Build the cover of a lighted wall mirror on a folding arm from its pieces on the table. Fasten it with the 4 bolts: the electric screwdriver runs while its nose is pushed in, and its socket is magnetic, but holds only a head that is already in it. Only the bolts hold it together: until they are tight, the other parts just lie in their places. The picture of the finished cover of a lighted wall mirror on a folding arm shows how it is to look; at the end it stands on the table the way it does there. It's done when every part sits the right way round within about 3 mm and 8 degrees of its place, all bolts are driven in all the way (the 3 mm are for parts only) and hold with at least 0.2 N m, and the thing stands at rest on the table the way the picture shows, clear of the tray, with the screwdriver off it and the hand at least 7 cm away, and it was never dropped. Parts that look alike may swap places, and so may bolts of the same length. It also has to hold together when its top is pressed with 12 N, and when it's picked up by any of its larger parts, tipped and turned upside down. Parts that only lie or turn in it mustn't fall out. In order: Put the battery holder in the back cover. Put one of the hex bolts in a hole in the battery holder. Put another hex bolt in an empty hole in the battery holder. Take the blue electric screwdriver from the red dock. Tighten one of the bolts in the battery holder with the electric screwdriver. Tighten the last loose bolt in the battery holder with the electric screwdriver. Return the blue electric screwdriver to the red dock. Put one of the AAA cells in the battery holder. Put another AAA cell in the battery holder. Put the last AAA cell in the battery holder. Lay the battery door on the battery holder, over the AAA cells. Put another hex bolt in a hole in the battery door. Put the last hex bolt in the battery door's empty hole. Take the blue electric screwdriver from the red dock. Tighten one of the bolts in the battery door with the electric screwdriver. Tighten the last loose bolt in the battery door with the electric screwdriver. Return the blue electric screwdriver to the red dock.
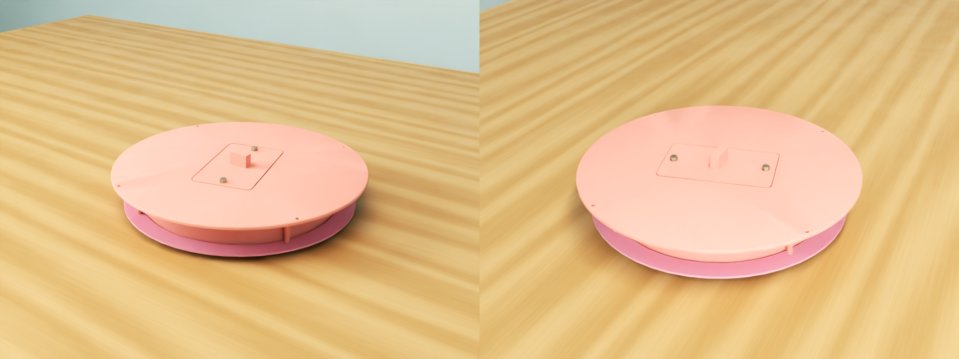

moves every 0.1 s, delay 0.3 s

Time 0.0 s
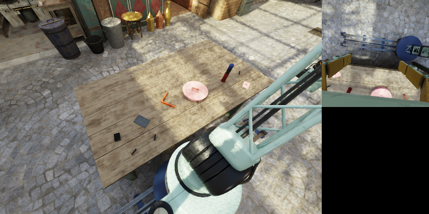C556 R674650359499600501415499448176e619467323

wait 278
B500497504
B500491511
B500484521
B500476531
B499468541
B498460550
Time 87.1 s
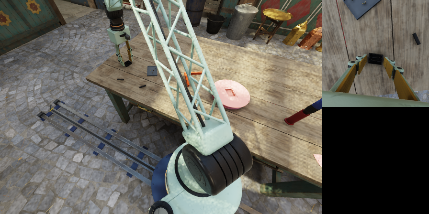C556 R428657466499600500433500426070e473500385

hold
hold
R500500500500500500485
hold
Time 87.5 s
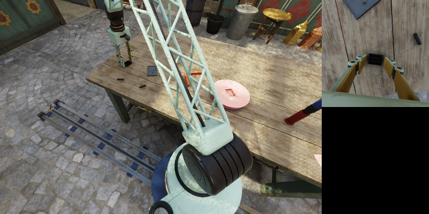C556 R428657466499600500433500426070e473500385

hold
hold
R500500500500500500490
hold
hold
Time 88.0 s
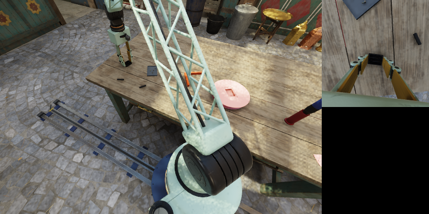C556 R428657466499600500433500426058e473500385

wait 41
R500499500
R500496500
R501493499
R504489498500501500500
R509487496500503500500
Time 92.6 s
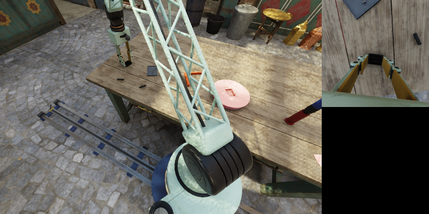C556 R429657466499600500433500426058e473500384

R517483493500506500500
R526482489499510500500
R535484484499513500500
R541486481499515500500
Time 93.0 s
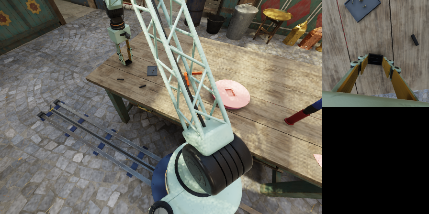C556 R432651464499600501430500429058e477495381

R546487480499516499500
R548488481498517499500
R548489479498517499500
R547490479498517498500
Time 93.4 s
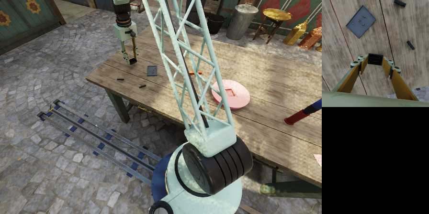C556 R448645457498600502417500445058e487483375

R547491478498517498500
R546493479498517498500
R548493478498517498500
R549493478499517499500
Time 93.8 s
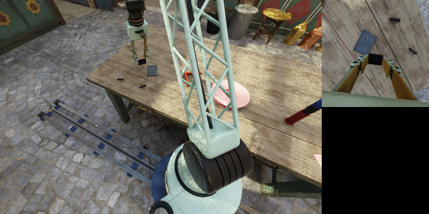C556 R466641450498600502407499464058e499474369

R549494477499517499500
R548495478499517498500
R547495479498517498500
R546495480498517498500
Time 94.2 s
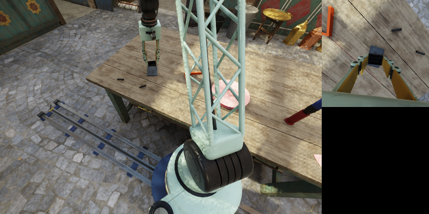C556 R488638440498600502400498491058e511466363

R547496480498517498500
R548497479499517498500
R548498479499517498500
R548498478499517499500
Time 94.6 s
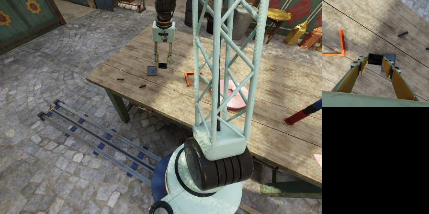C556 R505637432499600501401499513058e522460357

R547498478499517498500
R548499478499517498500
R548501478499517498500
R549503479499517498500
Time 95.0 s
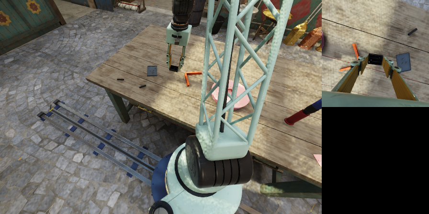C556 R527636422499600502408498540058e532456351

R548503479499517498500
R549503479498517498500
R549504479498517498500
R549504477498517498500
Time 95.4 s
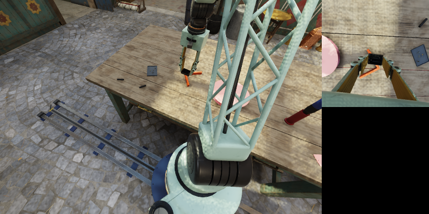C556 R544636414499600502419498559058e543454347

R549505477499517498500
R549505477499517497500
R549505477499517497500
R548505477499517497500
